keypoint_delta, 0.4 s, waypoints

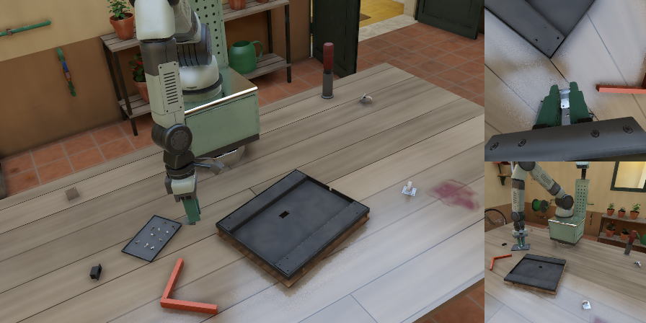R -190 776 869, 9 99 -9, 4 -10 -99, 17. Camera 869, -5 58 81, 100 9 0

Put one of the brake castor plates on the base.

R568503513515497474494502511
